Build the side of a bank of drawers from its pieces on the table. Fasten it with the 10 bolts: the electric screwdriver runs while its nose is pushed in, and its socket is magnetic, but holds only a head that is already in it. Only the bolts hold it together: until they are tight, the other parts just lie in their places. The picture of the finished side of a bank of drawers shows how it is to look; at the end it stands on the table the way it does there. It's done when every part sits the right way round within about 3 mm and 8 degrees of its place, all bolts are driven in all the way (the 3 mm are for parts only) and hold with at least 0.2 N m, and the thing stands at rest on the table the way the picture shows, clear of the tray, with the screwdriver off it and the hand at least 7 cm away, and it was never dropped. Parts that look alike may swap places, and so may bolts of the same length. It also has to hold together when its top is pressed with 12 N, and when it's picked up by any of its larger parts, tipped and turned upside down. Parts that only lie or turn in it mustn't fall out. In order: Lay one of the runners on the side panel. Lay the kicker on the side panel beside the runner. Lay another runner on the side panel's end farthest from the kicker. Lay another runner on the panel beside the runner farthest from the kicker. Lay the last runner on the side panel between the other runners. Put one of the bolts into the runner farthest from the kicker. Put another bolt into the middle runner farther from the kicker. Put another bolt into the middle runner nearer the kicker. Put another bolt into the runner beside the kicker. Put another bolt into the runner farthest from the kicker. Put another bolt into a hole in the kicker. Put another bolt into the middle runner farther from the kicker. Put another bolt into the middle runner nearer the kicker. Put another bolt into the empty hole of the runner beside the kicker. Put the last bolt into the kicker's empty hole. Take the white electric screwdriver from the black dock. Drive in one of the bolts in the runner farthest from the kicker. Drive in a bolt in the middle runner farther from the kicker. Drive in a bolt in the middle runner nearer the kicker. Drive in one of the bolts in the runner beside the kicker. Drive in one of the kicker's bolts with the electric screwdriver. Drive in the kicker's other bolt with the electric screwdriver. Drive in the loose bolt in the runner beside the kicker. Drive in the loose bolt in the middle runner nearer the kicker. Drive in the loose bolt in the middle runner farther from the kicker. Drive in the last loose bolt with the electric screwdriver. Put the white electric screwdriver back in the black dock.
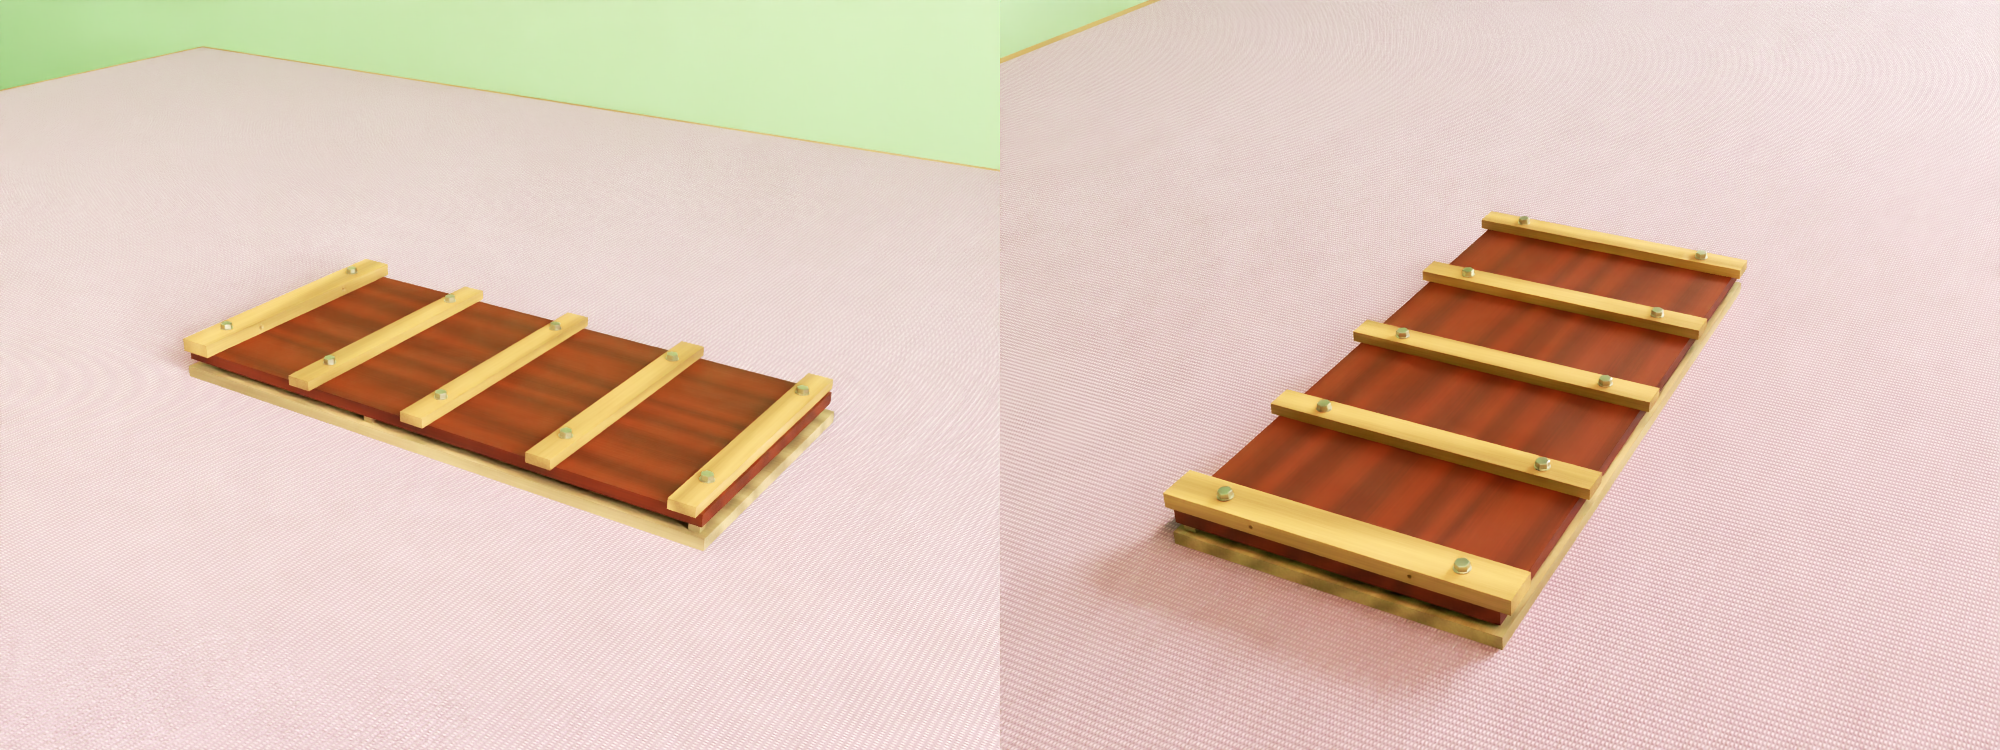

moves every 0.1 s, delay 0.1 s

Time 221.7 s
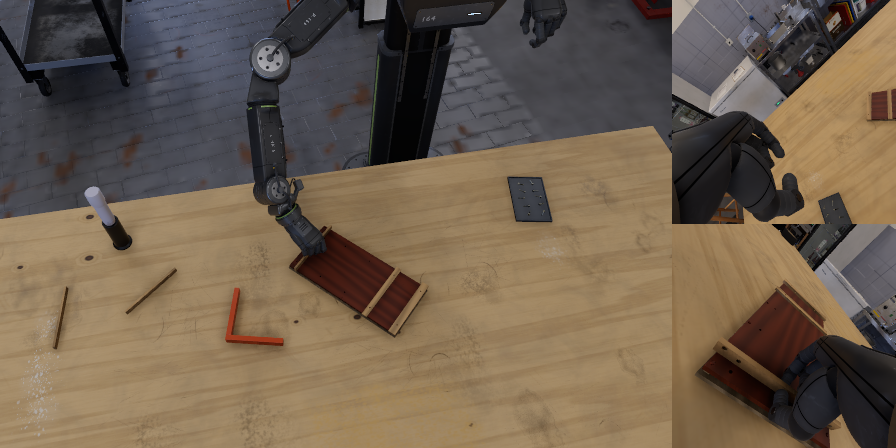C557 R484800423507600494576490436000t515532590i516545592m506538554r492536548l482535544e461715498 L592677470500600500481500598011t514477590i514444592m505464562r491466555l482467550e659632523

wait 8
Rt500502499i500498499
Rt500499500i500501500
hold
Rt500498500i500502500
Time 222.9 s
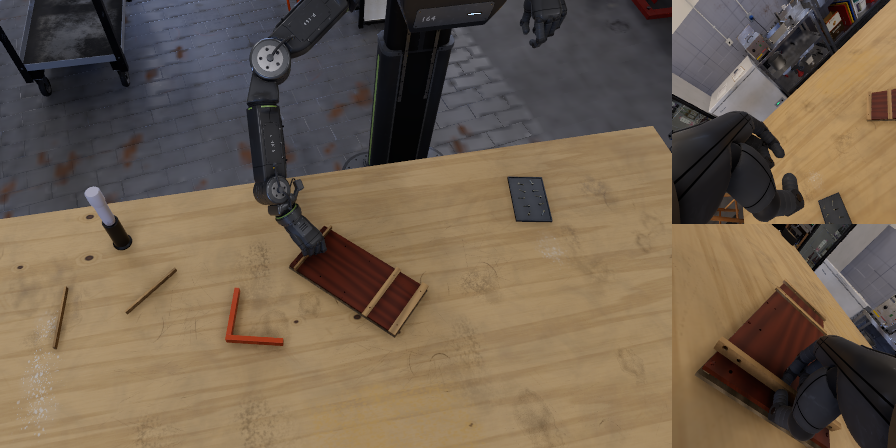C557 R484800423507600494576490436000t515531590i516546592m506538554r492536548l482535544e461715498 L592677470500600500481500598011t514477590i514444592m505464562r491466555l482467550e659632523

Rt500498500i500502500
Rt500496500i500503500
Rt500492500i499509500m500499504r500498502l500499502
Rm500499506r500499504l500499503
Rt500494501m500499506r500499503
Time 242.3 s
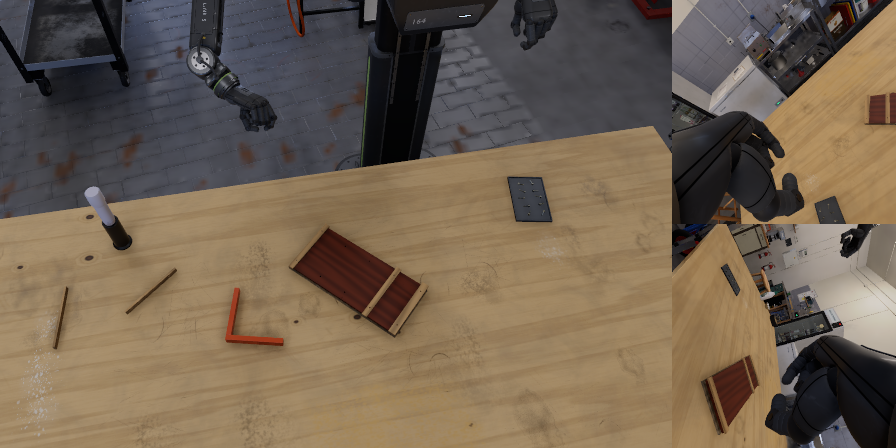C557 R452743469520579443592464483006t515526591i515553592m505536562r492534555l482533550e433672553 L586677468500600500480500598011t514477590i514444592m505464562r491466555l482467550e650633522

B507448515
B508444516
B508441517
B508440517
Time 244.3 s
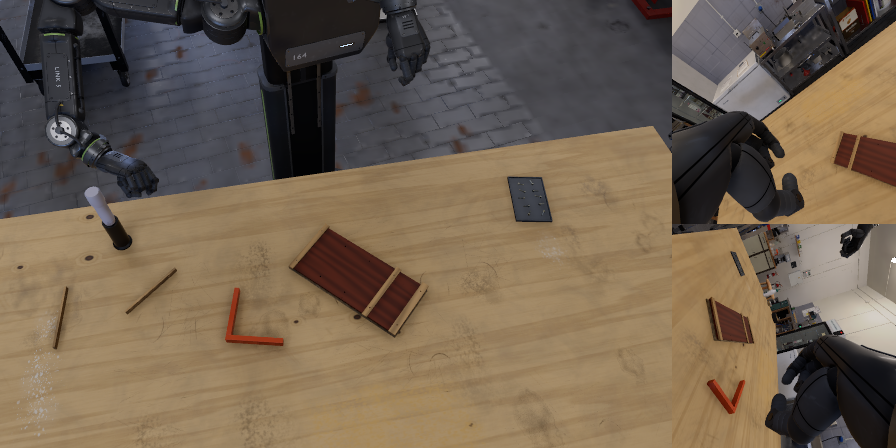C557 R393743421529579447593464499006t515526591i515553592m505536562r492534555l482533550e359672500 L525677443499600500463500593011t514477590i514444592m505464562r491466555l482467550e579633507

B498454513
B498449514
B498445515
B498441516
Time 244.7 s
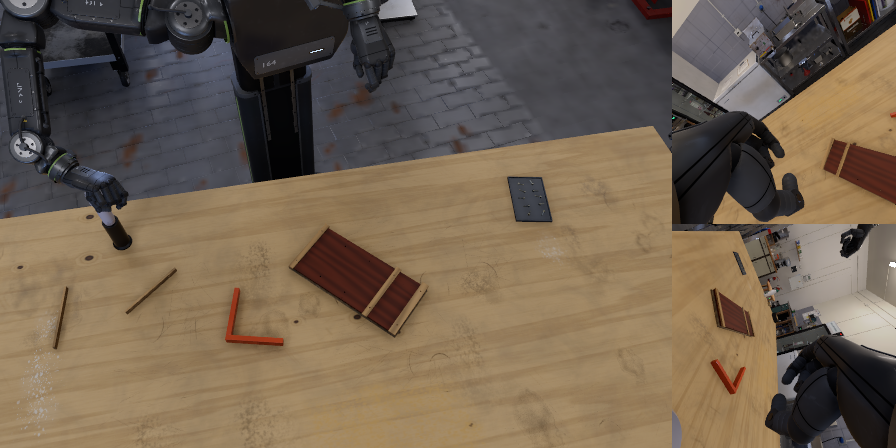C557 R378743412532579448593464502006t515526591i515553592m505536562r492534555l482533550e343672490 L509676438500600500460500592011t514477590i514444592m505464562r491466555l482467550e561633505

B497440517
B497440517
B498440516
B498442516
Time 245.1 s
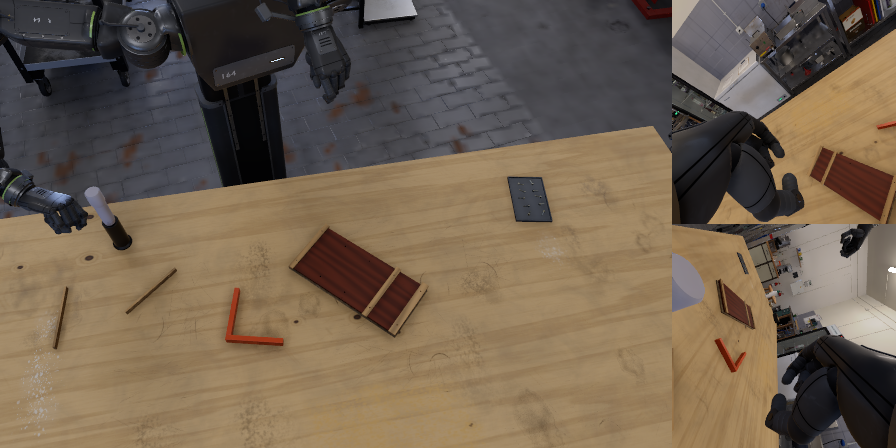C557 R360743398534579450593464507006t515526591i515553592m505536562r492534555l482533550e321672475 L489677431500600500456500590011t514477590i514444592m505464562r491466555l482467550e539633500

B498446515
B498451514
B498456512
B498462510
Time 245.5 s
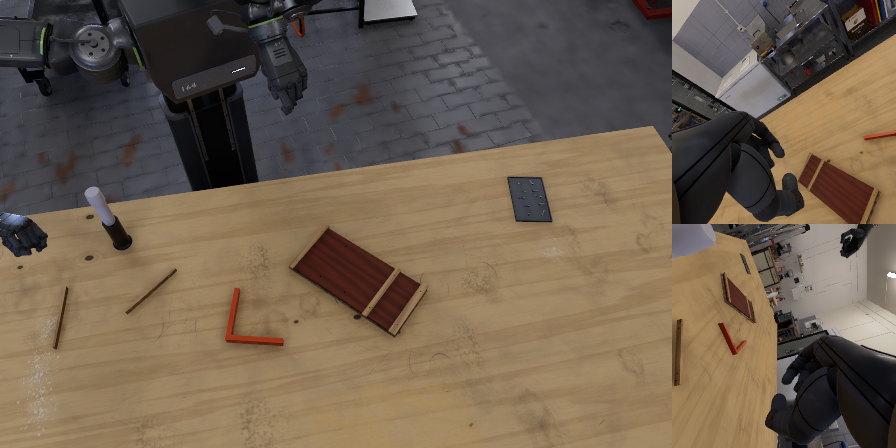C557 R344743385537579451593464511006t515526591i515553592m505536562r492534555l482533550e302671460 L472677424500600500452500587011t514477590i514444592m505464562r491466555l482467550e518633496

B498470508
B499478506
B499487504
hold
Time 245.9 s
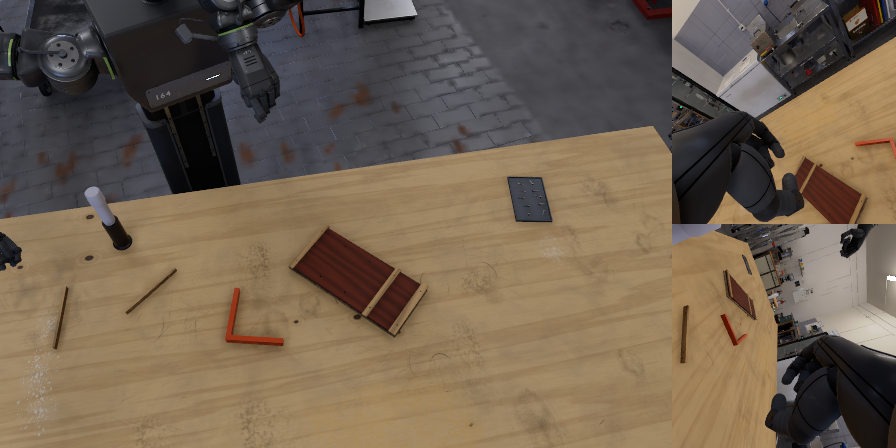C557 R335743378538579452592464513006t515526591i515553592m505536562r492534555l482533550e291671452 L461676420500600500449500586011t514477590i514444592m505464562r491466555l482467550e507633493

hold
hold
hold
hold
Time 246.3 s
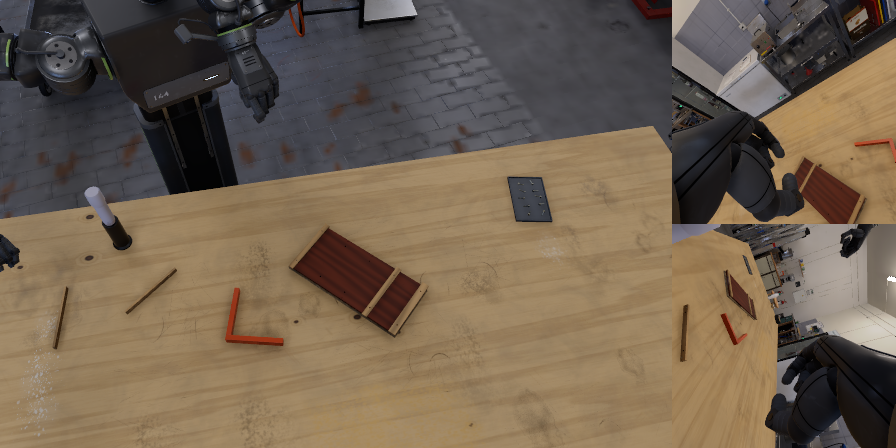C557 R335743377538579452592464514006t515526591i515553592m505536562r492534555l482533550e290671451 L462677420500600500449500586011t514477590i514444592m505464562r491466555l482467550e506633492

hold
hold
hold
hold
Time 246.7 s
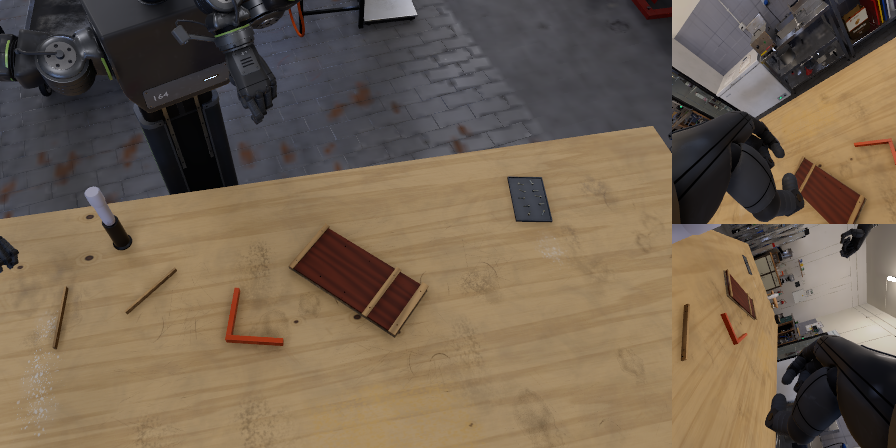C557 R334743377538579452592464513006t515526591i515553592m505536562r492534555l482533550e290672451 L461677419500600500449500586011t514477590i514444592m505464562r491466555l482467550e505633492

hold
hold
hold
hold
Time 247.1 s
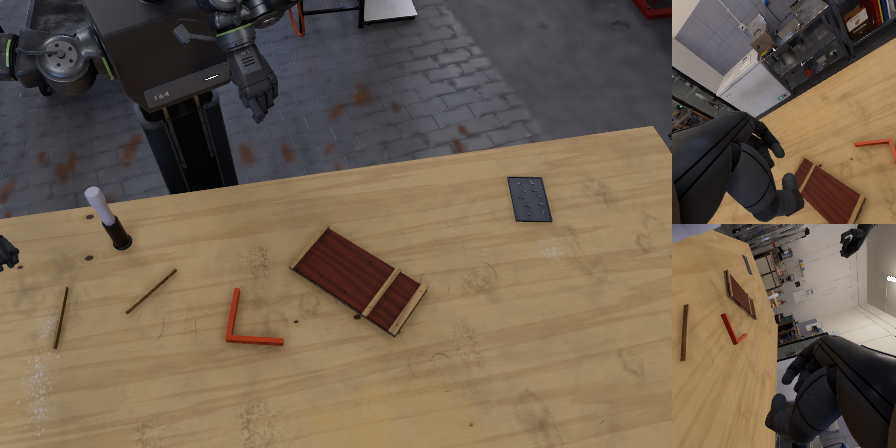C557 R335743377538579452592464513006t515526591i515553592m505536562r492534555l482533550e290672451 L461677420500600500449500586011t514477590i514444592m505464562r491466555l482467550e505633492

hold
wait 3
R500503501501500501500
R501511501504500502500
R502522501507500504500
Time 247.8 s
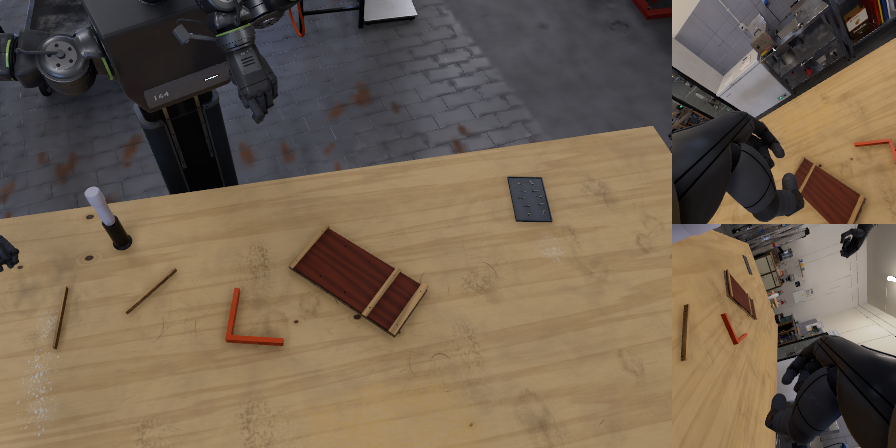C557 R334744377538580453592464513006t515526591i515553592m505536562r492534555l482533550e290672450 L461677420500600500449500586011t514477590i514444592m505464562r491466555l482467550e505633492

R504534501511500507500
R504544501514500509500
R503551500516500510500
R503556499518500511500
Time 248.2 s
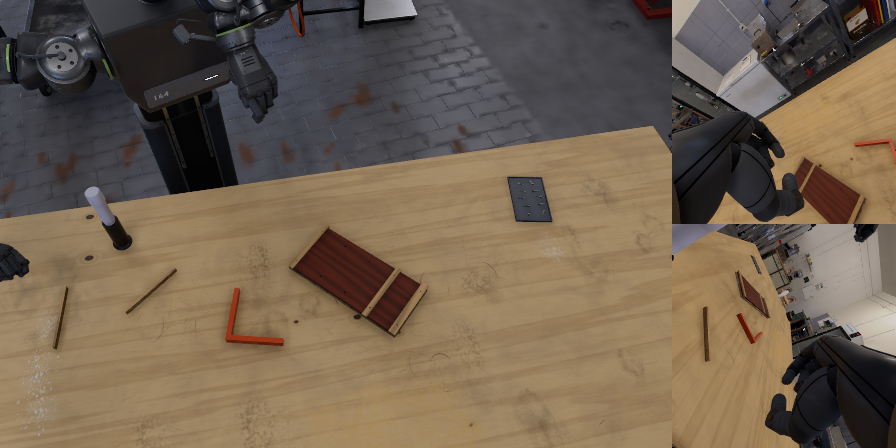C557 R335755377532587463595469509006t515526591i515553592m505536562r492534555l482533550e291674442 L461677420500600500449500586011t514477590i514444592m505464562r491466555l482467550e505633492

R503558499518500512500
R503557499518500512500
R504553500517500511500
R504546501515500510500
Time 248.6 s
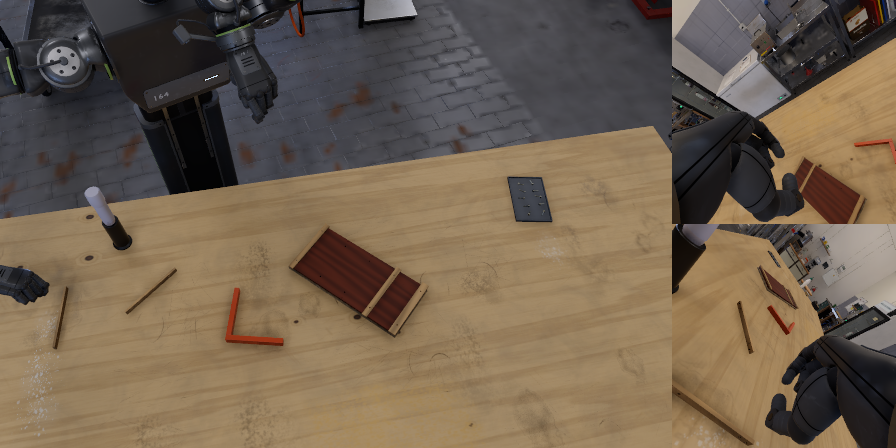C557 R336776377520597484598480504006t515526591i515553592m505536562r492534555l482533550e296683428 L461677419500600500449500586011t514477590i514444592m505464562r491466555l482467550e505633492

R504536501511500508500
R503524501507500506500
R502512501
hold
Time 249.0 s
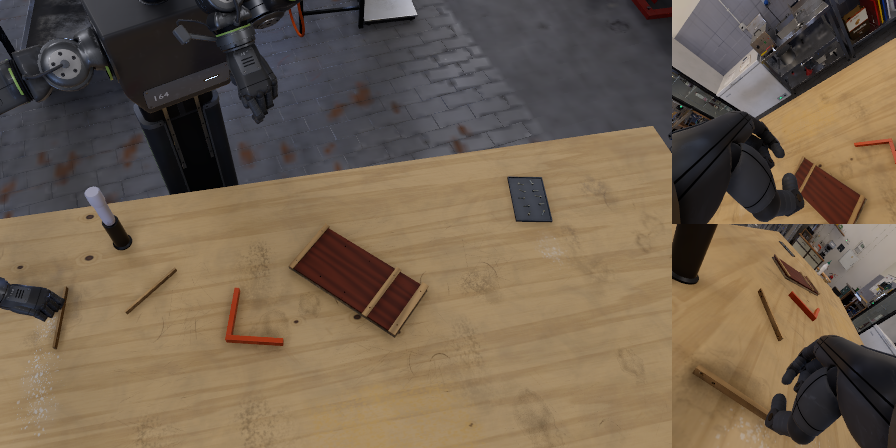C557 R337791377510599499599490502006t515526591i515553592m505536562r492534555l482533550e301693420 L461677419500600500449500586011t514477590i514444592m505464562r491466555l482467550e505633492

hold
hold
hold
hold
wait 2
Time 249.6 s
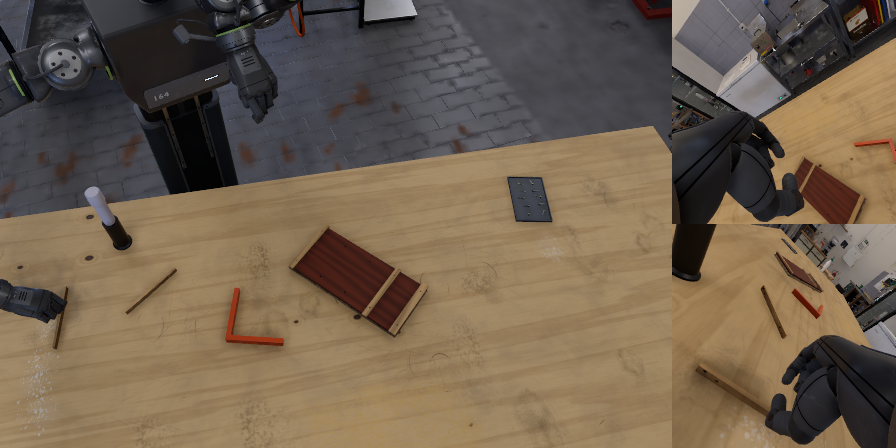C557 R337792377509600500600491502006t515526591i515553592m505536562r492534555l482533550e301693419 L461677420500600500449500586011t514477590i514444592m505464562r491466555l482467550e505633492

hold
R500499501
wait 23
R500502502
R501507502
R500513502501501500500
R500518502
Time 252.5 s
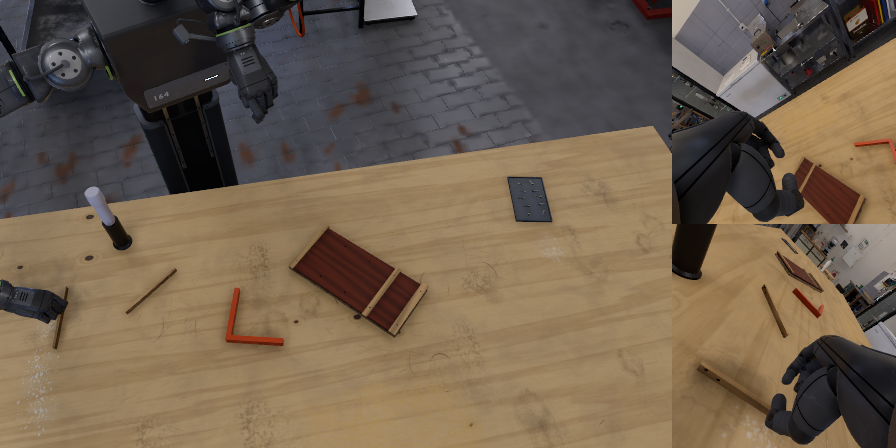C557 R337793377509600500600491502006t515526591i515553592m505536562r492534555l482533550e301694419 L461677420500600500449500586011t514477590i514444592m505464562r491466555l482467550e505633492

R500520503
R500519503
R501516503
R502512502
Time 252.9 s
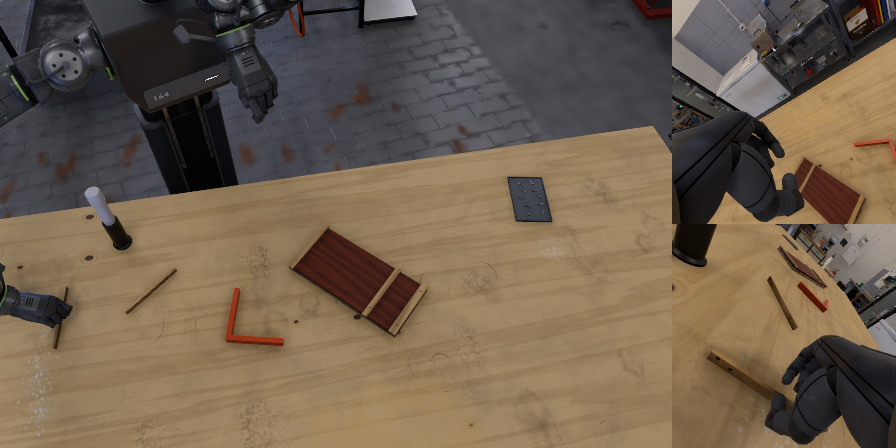C557 R337801378509600501600491501006t515526591i515553592m505536562r492534555l482533550e304699417 L461677419500600500449500586011t514477590i514444592m505464562r491466555l482467550e505633492

R501508502
R501506501
R500503501
R500501501
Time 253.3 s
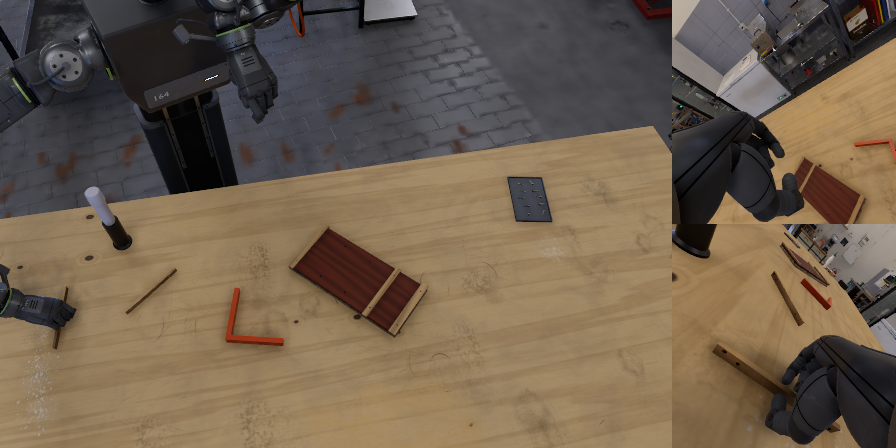C557 R337804378509600501600491501006t515526591i515553592m505536562r492534555l482533550e305702416 L461677420500600500449500586011t514477590i514444592m505464562r491466555l482467550e505633492

hold
Rt500501500i500498500
Rt500505500i501495500
Ri501494500
Ri501494500
Rt500503500i501494499
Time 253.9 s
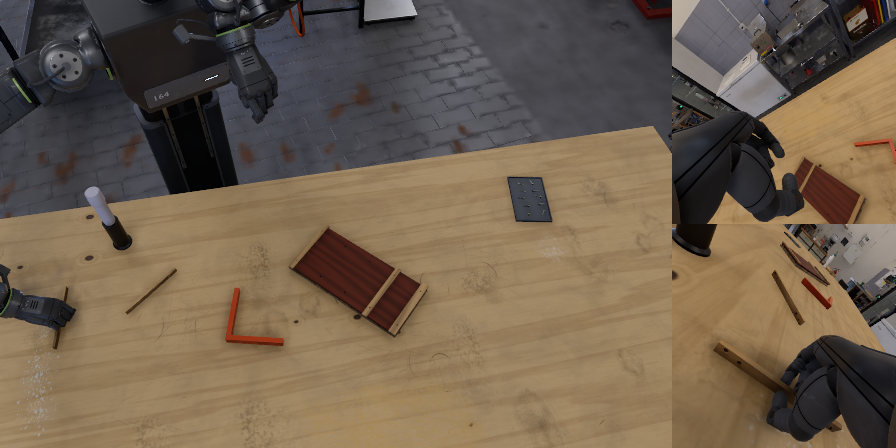C557 R337804378509600501600491501000t515530591i515549592m505536562r492534555l482533550e305702416 L461677420500600500449500586011t514477590i514444592m505464562r491466555l482467550e505633492

Rt499500500
Rt500500498i500498498
Rt501503497i501496497m500500498r500500498l500500498
Rt502506496i501495496m500500497
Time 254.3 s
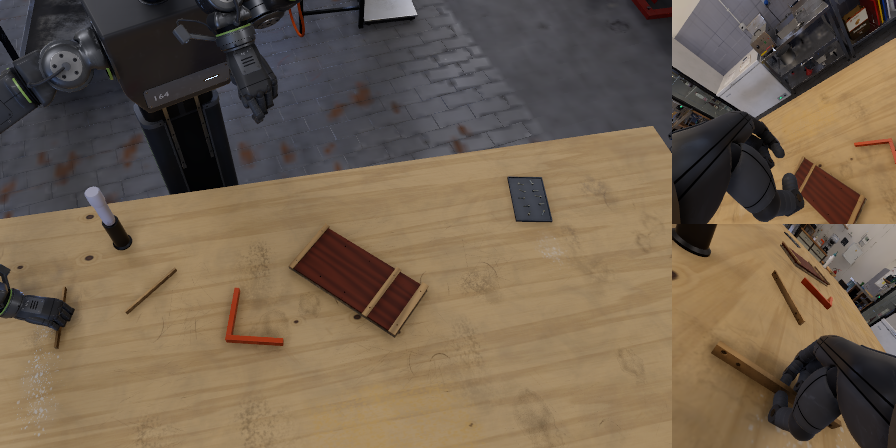C557 R337804378509600501600491501000t514530591i516545592m505536562r492534555l482533550e305702416 L461677420500600500449500586011t514477590i514444592m505464562r491466555l482467550e505633492

Rt501506497i501496497r500500498
Rt500507498i500495498m500500497r500500498l501500498
Rr500500498
Rm500500497r500500498l501500498
